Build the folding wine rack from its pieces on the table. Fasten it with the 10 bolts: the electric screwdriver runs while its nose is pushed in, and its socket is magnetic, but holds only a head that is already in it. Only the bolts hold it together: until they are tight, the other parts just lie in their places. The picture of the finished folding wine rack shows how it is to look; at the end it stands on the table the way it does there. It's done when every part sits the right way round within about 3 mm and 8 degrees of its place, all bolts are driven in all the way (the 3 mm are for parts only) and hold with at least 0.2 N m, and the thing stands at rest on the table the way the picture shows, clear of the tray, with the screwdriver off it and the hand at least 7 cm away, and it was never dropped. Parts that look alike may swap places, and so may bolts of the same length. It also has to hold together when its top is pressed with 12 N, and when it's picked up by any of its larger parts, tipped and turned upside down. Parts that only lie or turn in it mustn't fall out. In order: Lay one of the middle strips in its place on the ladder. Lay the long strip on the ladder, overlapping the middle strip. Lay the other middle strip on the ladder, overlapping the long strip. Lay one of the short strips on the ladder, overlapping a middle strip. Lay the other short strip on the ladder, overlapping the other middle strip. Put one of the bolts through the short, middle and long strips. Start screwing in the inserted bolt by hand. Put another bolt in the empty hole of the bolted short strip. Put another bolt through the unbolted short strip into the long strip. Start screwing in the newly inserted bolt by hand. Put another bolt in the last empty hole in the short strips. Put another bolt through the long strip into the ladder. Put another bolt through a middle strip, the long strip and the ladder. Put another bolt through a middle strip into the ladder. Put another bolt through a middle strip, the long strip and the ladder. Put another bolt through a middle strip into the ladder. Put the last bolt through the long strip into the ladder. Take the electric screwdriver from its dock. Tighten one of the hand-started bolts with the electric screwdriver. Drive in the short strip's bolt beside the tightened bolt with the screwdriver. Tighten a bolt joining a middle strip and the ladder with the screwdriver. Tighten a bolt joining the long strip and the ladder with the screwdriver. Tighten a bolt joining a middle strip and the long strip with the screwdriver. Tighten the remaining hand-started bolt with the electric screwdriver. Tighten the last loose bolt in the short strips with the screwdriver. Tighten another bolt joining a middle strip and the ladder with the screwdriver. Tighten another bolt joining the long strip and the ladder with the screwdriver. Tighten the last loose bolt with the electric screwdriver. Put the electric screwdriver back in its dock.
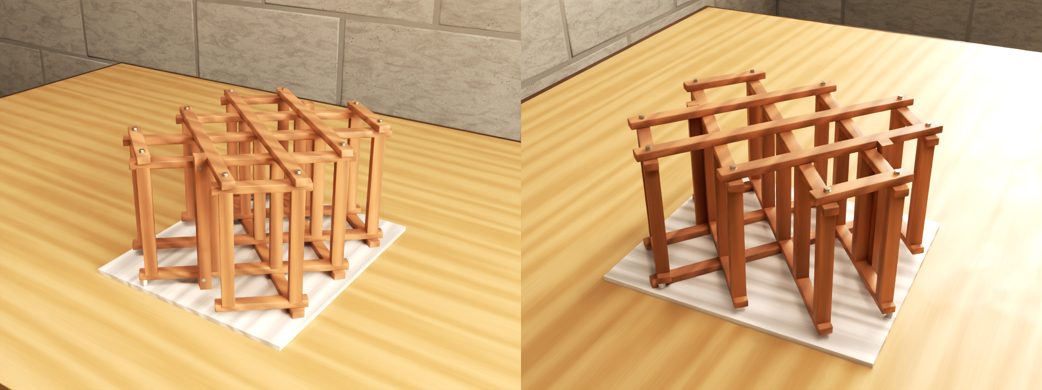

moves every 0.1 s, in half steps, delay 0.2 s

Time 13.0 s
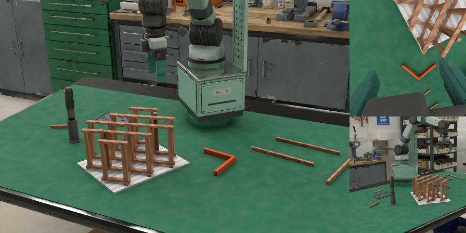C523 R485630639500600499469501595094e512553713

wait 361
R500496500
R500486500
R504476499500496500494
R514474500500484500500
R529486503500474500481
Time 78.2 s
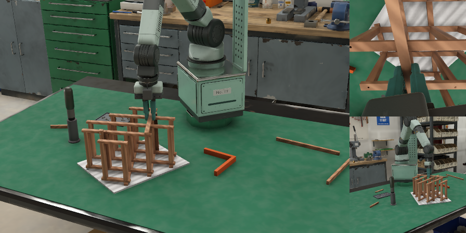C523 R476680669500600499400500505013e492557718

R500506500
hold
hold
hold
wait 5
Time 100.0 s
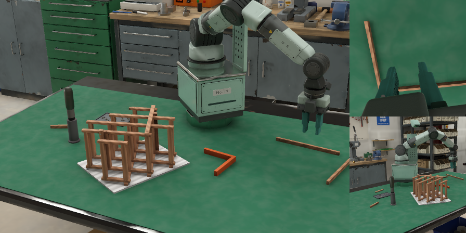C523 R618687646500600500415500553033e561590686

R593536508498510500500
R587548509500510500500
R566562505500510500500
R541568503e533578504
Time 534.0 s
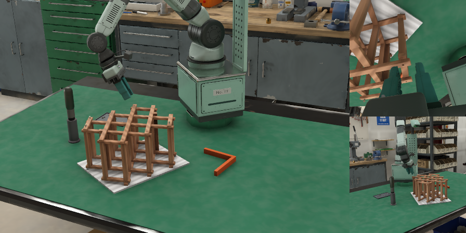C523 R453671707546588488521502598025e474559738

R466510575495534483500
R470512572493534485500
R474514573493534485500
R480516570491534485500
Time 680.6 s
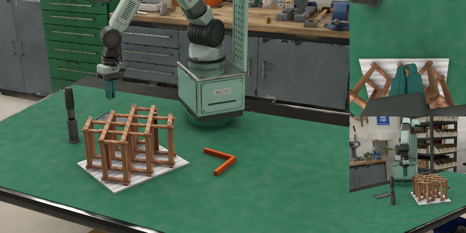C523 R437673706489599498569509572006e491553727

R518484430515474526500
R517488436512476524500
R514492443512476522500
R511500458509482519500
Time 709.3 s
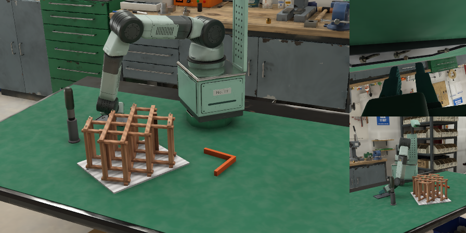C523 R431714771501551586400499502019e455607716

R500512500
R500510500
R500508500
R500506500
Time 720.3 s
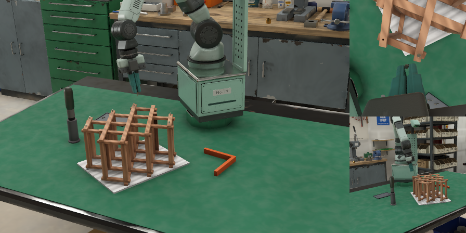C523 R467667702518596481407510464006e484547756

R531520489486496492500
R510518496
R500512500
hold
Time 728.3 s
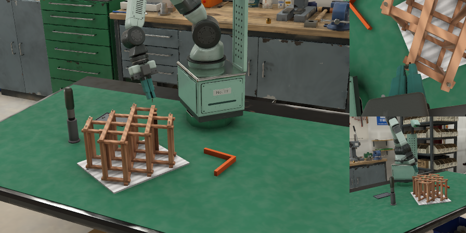C523 R476671698526592469409512459006e478551760

R502514500496508499500
R500516500
R500514500
R500508500
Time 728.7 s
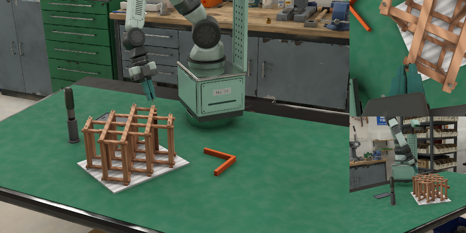C523 R476673698525591467408512462006e476552760

hold
hold
hold
hold
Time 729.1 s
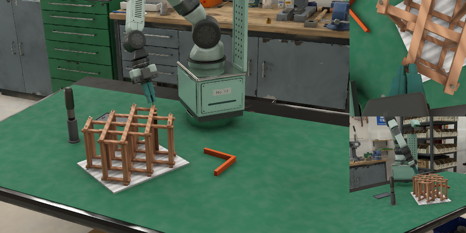C523 R476675698525591467408512463006e475554760

Re495504507
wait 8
R500500500500502500500
R500500500498506502500
R500500500498508502500
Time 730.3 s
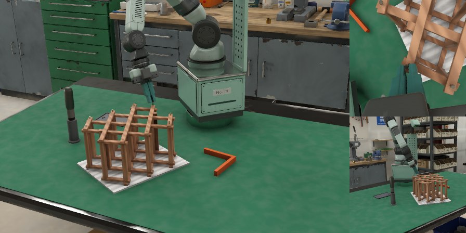C523 R476675698525591467408512463006e474554761

R500500500498506500500
hold
hold
hold
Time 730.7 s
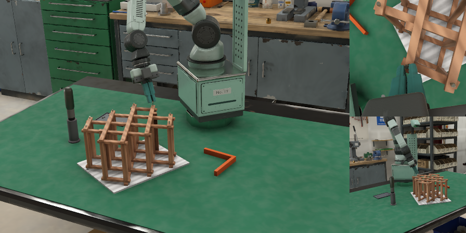C523 R476675698523591465406511466006e474554762

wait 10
R500504500
R500508500
R500508500
R500506500
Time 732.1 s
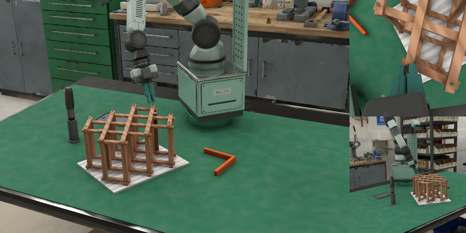C523 R476676698523591465406511467006e474554762

R500508500
R500510500
hold
hold
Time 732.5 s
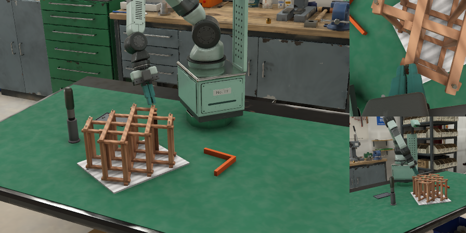C523 R476678698523591465406511467006e472556761

hold
hold
hold
Re495504507
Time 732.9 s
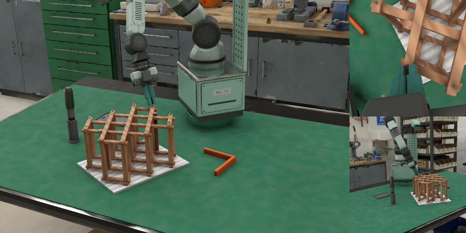C523 R476678698523591465406511467006e472556761

hold
hold
hold
hold
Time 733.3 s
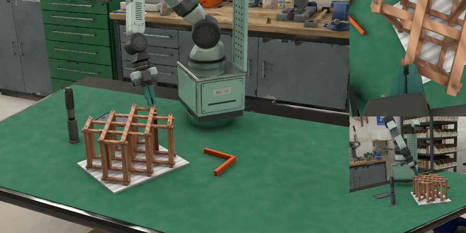C523 R476678698523591465406511467006e471556762

hold
hold
hold
R500500500500500500514
R500500500500500500510
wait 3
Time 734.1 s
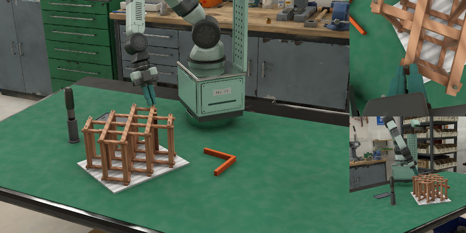C523 R476678698523591465406511467016e471556762

hold
hold
hold
hold
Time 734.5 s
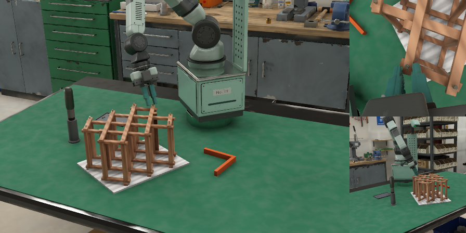C523 R476678698523591465406511467016e471556762

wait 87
R500494500
R500482500
R498478500502508502500
R494482501506518501504
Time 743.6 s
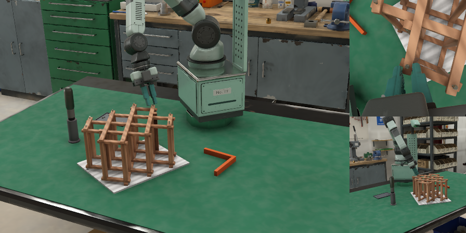C523 R476677698523591465406511467016e473555763

R490486502508528501500
R485488505510534500500
R481492507512536500500
R479492506512536498503
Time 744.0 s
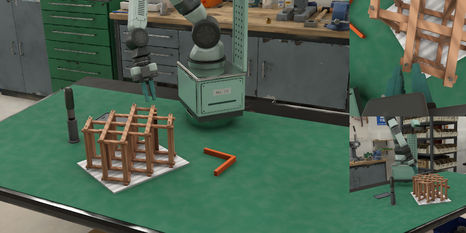C523 R475673698517592466402511481016e480550760

R475494506512536498500
R475496506512536498500
R477496508512536498500
R475496508512538498500
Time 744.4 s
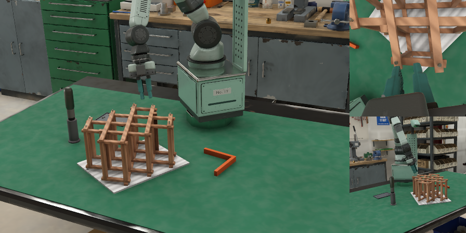C523 R470672699511595469401513505019e484547756

R473498509511536496500
R473500507511536496503
R473500509511536496500
R473498511511536496504
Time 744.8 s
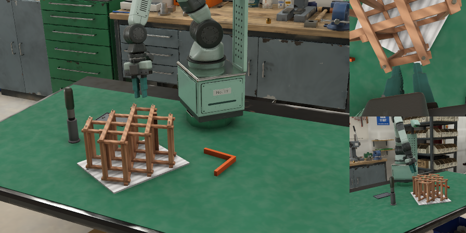C523 R465671701505597476407514535019e489546749

R476498512511536496500
R476500512511536496500
R478500514509536494500
R478500514509536494500
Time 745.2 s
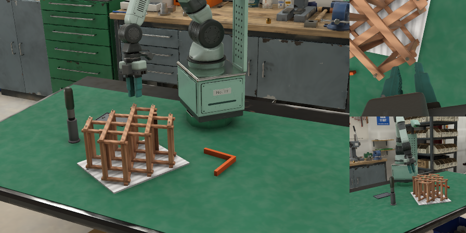C523 R459671703502598482421513559023e491546745

R478500514509536492500
R480502516509536492505
R481502518509536492500
R483502517508536490500
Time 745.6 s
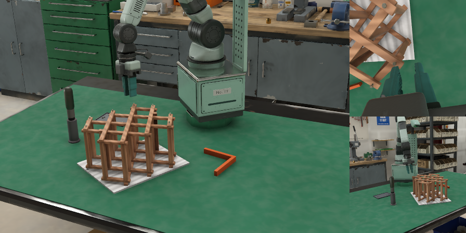C523 R454671706503599488440512579023e491547742

R483502519507538491497
R485502519505536491500
R485502521504536489500
R486504523504536489500
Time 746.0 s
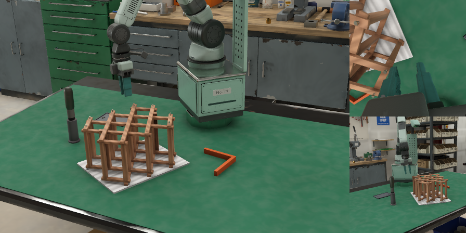C523 R451671710507599492464510593025e489548740

R487504520504536489500
R490504522502536487500
R490504522502538487500
R488504522502538489500
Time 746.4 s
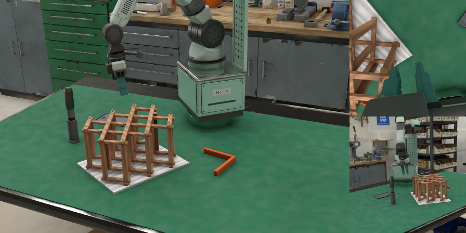C523 R448672714512599492486510599025e487550740

R489504520500536490500
R490504522498536488500
R490504522498536488500
R488504522498536488500
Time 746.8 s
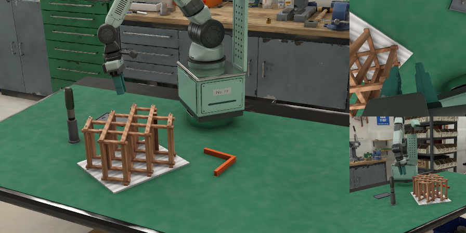C523 R446673718518598488514509599025e483551742

R489506520496536489500
R489506520496536490500
R489506520496536490500
R490506522494536489500
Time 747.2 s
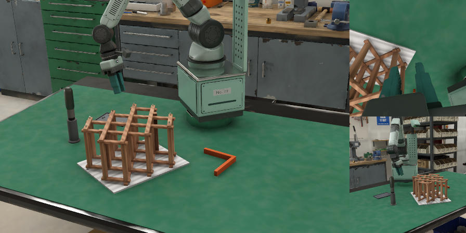C523 R443674723523595480543509590025e478553745

R490506522494536489500
R489506520492536491500
R489506520492538491500
R491506520492536491500
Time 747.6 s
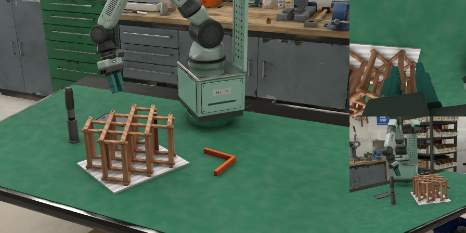C523 R441675728523593470566507575025e475555750

R491506520490536492500
R491508520491536493500
R491508520491536493500
R491508520491536493500
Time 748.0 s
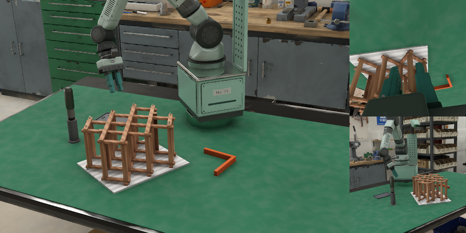C523 R439676732519589459584507554025e472556756

R492508522489536496500
R492510522489538498500
R494510521489538498500
R494510521489536498500
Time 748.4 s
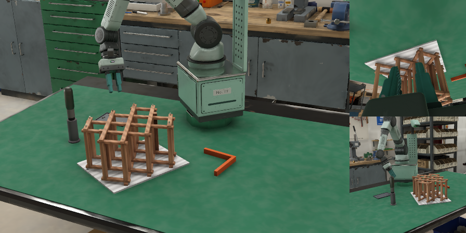C523 R437678737510585448595506530025e470557762

R492510524487536498500
R492508524487536498500
R494508521488536500500e495506529
R494510523488536502500
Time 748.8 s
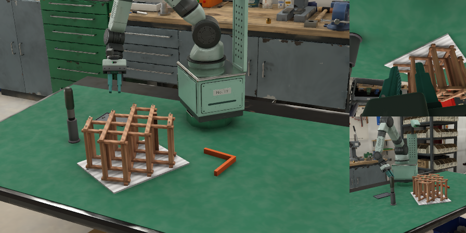C523 R436680741497580440600506503025e469558770

R496512523488536502500
R496512523488536502500
R496514523488538502500
R496518521488538502500
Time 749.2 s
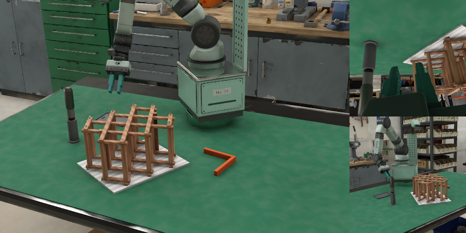C523 R435682745483576437598506480025e468560775

R495520519489536504500
R495524519489536504500
R495528517489536504500
R493532517491536506500
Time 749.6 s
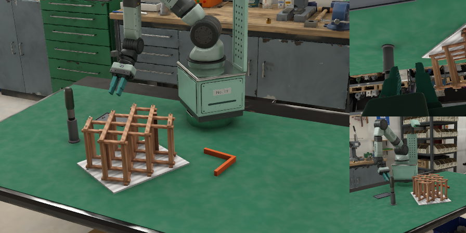C523 R434686750462569438587504451025e464566782

R494536515491536506500
R494538515491536508500
R494542513491538508500
R494546513491538508500
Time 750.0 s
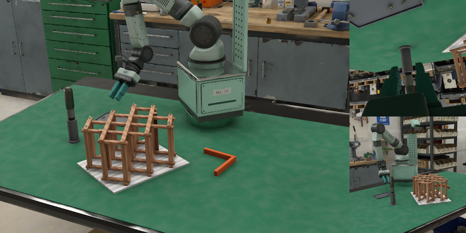C523 R433692753447564444574503433025e458573785

R496550511491536508500
R495552509492536510500
R495552507493534509500
R497550507495532509500
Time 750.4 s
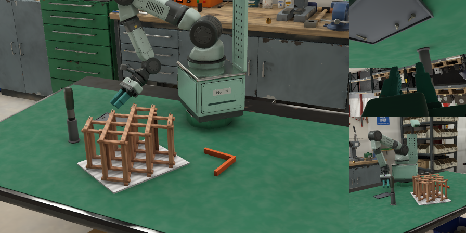C523 R432702756430557457553501415025e450590789

R499542504497522507500
R500532502498512502500
R500520500
hold
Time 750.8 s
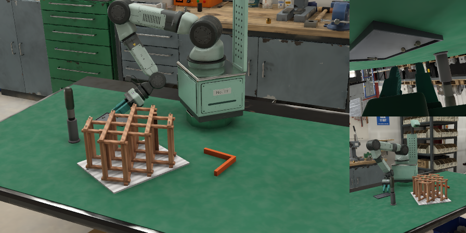C523 R431713757419551472533500406025e444612790

hold
hold
R500500500
hold
hold
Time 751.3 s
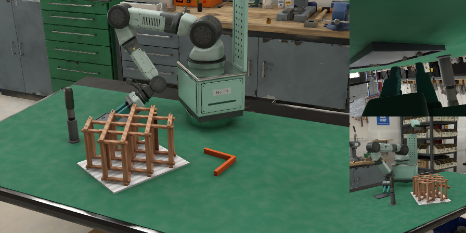C523 R431714757419551472532500405025e443613790

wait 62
R498502500498500500488
R496506501498502502500
R496510501
R498510500500502500500
R498510500500502500500
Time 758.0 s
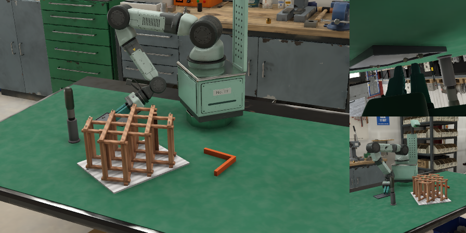C523 R430716757418550473532500405013e443615791

R498508500
R500506500
hold
R500502500500500500487
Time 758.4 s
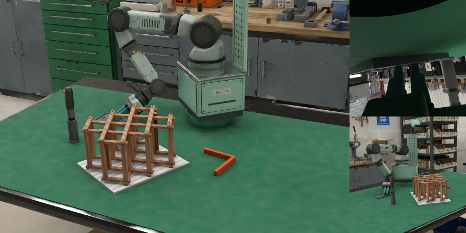C523 R430717757418550473531500405013e443616790

hold
hold
hold
hold
